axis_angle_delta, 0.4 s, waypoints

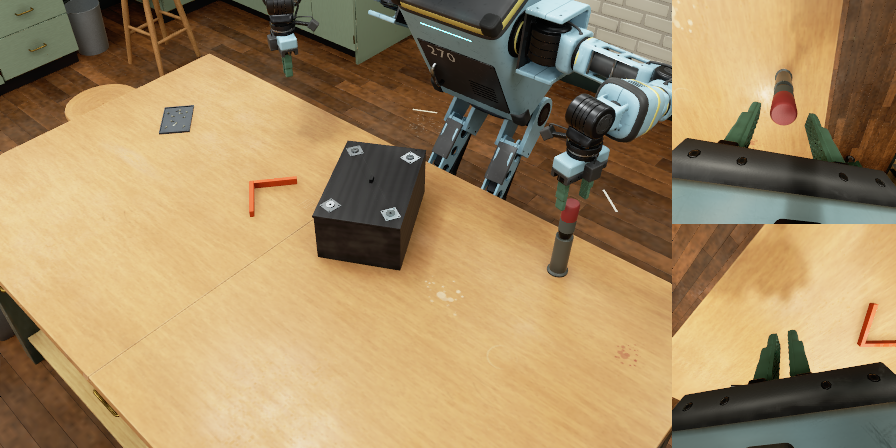R 434 -349 218, 0 0 -100, 47 88 0, 12. L 416 544 221, 0 0 -100, -97 26 0, 58. Base. Camera 1552 1035 1210, -50 -55 -67, -70 71 -6

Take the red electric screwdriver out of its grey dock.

right rotation: 0.77 0.41 0.49 0.2
left position: 0.1 0.2 -7.9
